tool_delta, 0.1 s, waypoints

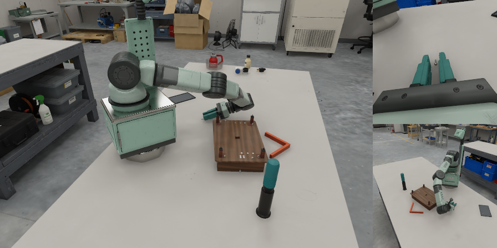R 90 675 1186, -93 36 -1, -1 0 100, 20. Camera 697, -1 52 85, 100 2 0

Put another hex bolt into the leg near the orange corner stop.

R500500505
